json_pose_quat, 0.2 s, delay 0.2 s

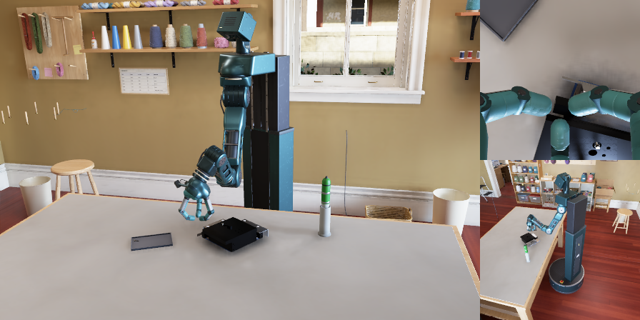R 474 178 843, 4 -1 -100, -95 31 -5, 19, tips 0 -18 137, 16 9 137, -15 9 136. Base. Camera 1427 1352 1548, -68 -67 -30, -70 71 -3
{"arm": {"position": [0.474, 0.178, 0.843], "rotation": [0.014, -0.589, 0.808, -0.019], "gripper": 0.019, "thumb": [0.000, -0.018, 0.137], "index": [0.016, 0.009, 0.137], "middle": [-0.015, 0.009, 0.136]}, "base": [0.000, 0.000, 0.000]}

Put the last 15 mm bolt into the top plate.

{"arm": {"position": [0.541, 0.114, 0.832], "rotation": [0.033, -0.477, 0.877, -0.042]}}
